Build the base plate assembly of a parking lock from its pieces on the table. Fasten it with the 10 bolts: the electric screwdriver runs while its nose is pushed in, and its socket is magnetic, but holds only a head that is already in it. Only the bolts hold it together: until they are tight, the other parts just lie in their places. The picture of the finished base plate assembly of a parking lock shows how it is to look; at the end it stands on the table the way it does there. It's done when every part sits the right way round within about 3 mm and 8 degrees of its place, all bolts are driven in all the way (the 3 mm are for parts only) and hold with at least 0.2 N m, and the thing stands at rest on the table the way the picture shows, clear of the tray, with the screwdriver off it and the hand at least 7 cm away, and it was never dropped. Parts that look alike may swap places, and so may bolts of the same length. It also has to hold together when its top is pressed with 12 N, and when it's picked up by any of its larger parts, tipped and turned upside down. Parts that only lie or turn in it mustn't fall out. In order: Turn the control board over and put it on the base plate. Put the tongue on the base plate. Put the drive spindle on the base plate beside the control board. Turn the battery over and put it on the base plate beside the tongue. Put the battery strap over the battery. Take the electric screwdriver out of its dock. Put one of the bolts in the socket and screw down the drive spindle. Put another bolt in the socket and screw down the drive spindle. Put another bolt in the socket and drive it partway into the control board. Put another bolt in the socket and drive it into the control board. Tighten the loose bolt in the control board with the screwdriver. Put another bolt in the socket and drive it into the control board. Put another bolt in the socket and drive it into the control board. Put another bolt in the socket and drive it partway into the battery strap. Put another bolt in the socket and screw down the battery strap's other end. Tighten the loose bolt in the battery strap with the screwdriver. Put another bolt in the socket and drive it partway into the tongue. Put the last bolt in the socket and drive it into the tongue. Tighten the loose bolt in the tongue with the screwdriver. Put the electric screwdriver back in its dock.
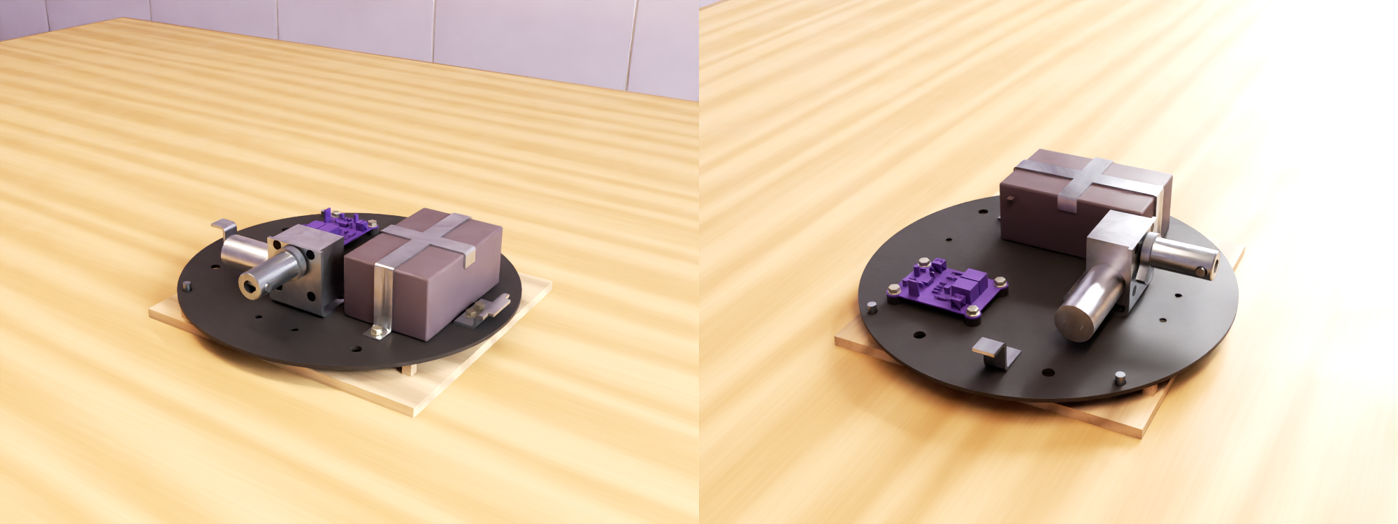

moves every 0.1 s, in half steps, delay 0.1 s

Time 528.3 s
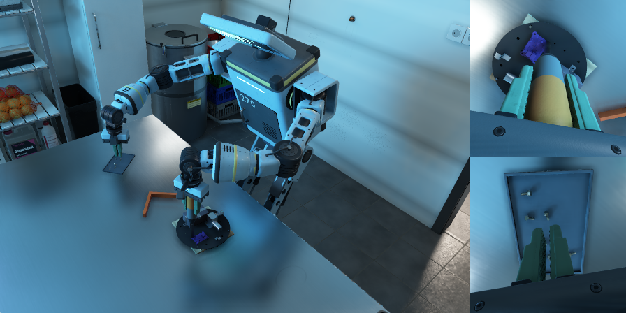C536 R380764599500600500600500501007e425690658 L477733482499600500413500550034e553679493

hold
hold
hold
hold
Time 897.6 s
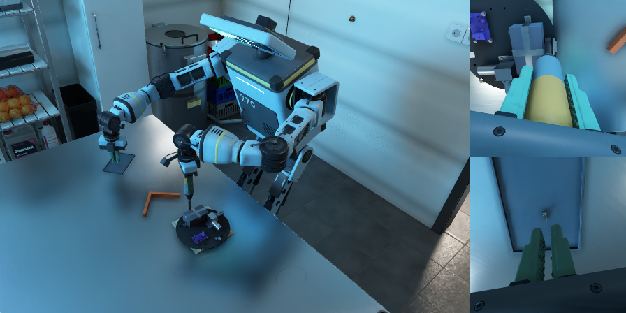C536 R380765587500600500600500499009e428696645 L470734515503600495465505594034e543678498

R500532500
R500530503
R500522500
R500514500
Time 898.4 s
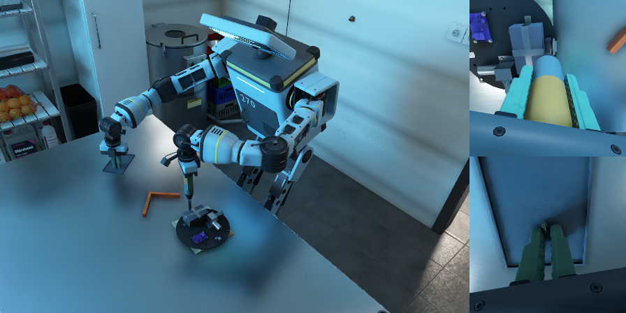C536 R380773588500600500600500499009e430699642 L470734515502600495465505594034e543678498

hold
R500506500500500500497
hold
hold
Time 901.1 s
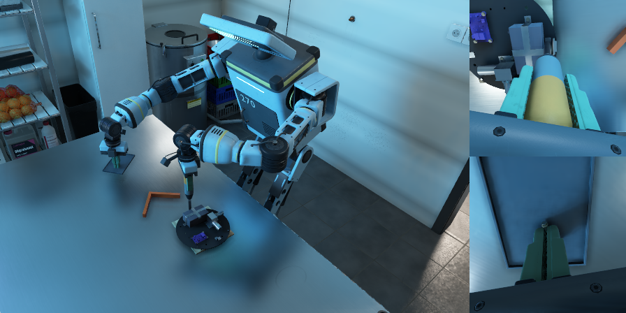C536 R379773588500600500600500499002e430699642 L470734515502600495465505594034e543678498

hold
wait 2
R500500500 L500504500
R500492500 L499500498
R502474499499502498500 L500492500
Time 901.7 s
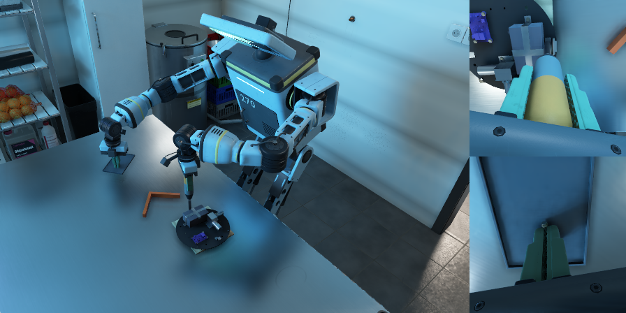C536 R380772588500600500600500499002e430699642 L470734515503600495465505594034e543678497

R505450496498506497500 L502482499
R523446488493520490500e488480527 L500464500
R545458476487538482500 L500448503
R562476463481552474500 L501436504
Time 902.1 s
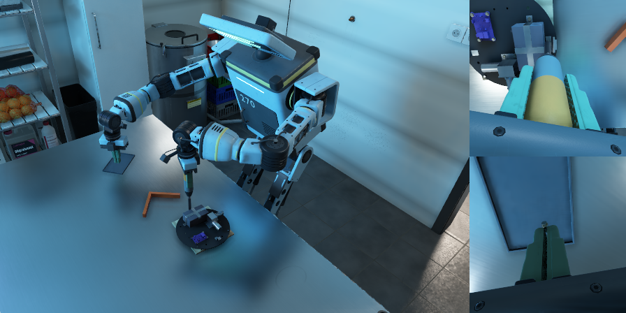C536 R383763585504600495599495488002e428696647 L470728515502600495465505594034e543677497

R572488456480562467500 L500422503
R577490452481568462500 L496418505500492500500
R577492449483568458500 L494428509500478500500
R575494451488564454500e512530516 L491450512500454503500e488470507
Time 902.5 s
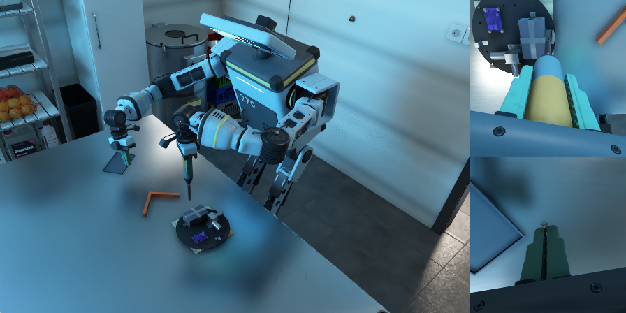C536 R396760577519596478583472452002e429700653 L470714516503600495463505593034e542669497

R575492451490562450500 L486474515500428503500
R577488452493560448500 L484490519500412503500
R577486452497558442500 L482496523498408504500
R575486451500554440500 L482496523498406504500e482498513
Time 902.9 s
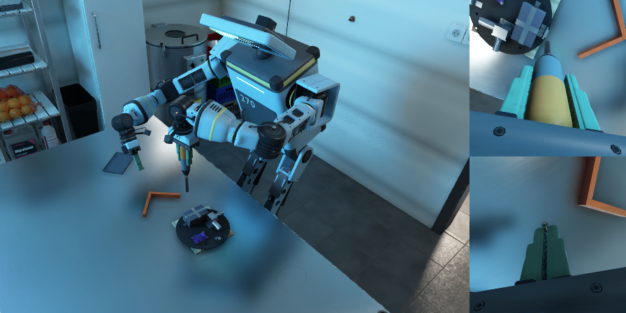C536 R413758566537583457537445425002e432707656 L467707519503600497424504564034e539666500

R575488451501550439500 L484496522500404503500
R574488452503548435500 L484496522501402504500
R572488453507544432500e526538498 L482500523498404504500e484500512
R571484454508538431500 L482498523500404503500
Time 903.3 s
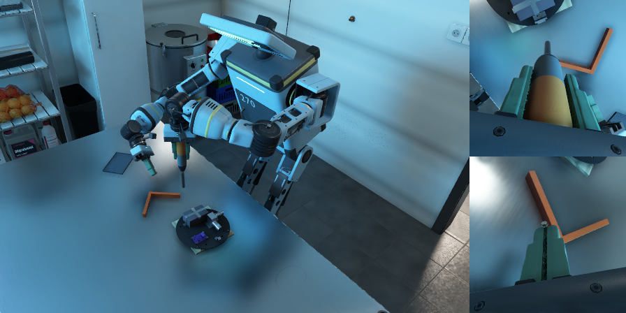C536 R429755555551562441479442421002e437716656 L464707524502600498400502498034e535666502

R573482455509534428500 L484496522500404503500
R572482456510530427500 L484498522500404503500e484498515
R567484459511524429500 L484498522500404503500
R553486467511518442500 L482498523501404502500
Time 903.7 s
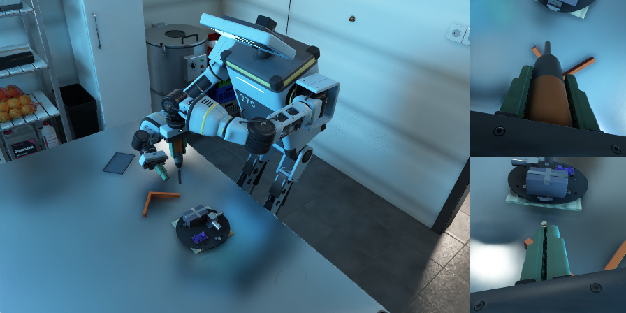C536 R446750544561533428432477431002e444724654 L460707530501600498432500426034e531666506

R539494478509512458500 L484500522501404502500
R522494489505506476500 L482498523501404502500e484498515
L484498522501402502500
R501500502499500498500 L484496522500404500500
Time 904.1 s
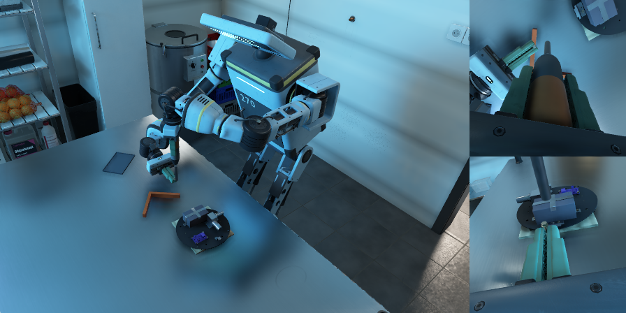C536 R453749540563520425423500436002e450729651 L456707534501600500489500401034e527666509

L486496521500408500500
R500502500 L488496517500426500500e487496512
L491498512500446500500
L495498506500468500500
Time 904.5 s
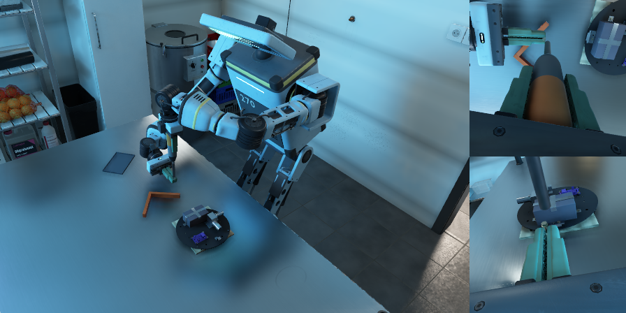C536 R453749540563519425423500436002e450729651 L453707538501600500556499417034e524667513

L498498504
hold
L500498500
hold
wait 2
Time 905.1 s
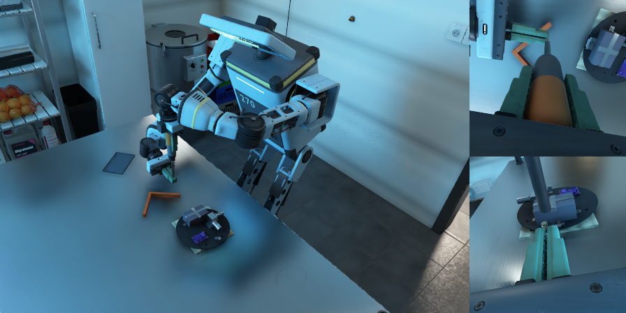C536 R453749540563519425423500436002e450730651 L452707539501600501564500423034e523666513

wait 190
L500500503
L500502507497498500500
L500508510496498498500
L498510511495500496500
L499508508
